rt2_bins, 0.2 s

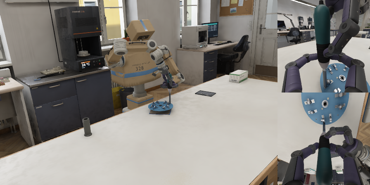R 455 -81 190, 12 37 -92, -94 34 1, 24, tips 0 -19 145, 0 21 146. L 462 -86 165, 73 -68 0, -68 -73 1, 24, tips 0 21 129, 0 -20 129. Base. Camera 1536 -1216 643, -75 59 -31, 63 77 -7

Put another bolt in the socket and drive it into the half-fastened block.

0 128 128 126 128 128 128 237 128 128 128 128 128 128 128 128 126 128 128 128 236 128 128 128 128 128 128 128 128 128
